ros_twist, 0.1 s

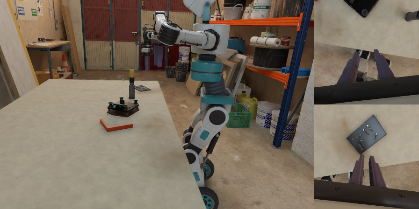R 475 -235 161, -1 0 -100, -9 -100 0, 13. L 330 200 277, 0 0 -100, 53 -85 0, 40. Base. Camera 131 1553 491, 13 -94 -32, -99 -15 4

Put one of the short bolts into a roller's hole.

right_twist: {linear: {x: 0.028, y: 0.005, z: -0.015}, angular: {x: 0.00, y: 0.00, z: 0.00}}
right_gripper: {position: 0.013}
left_twist: {linear: {x: 0.000, y: 0.000, z: 0.000}, angular: {x: 0.00, y: 0.00, z: 0.00}}
left_gripper: {position: 0.040}
cmd_vel: {linear: {x: 0.000, y: 0.000}, angular: {z: 0.00}}
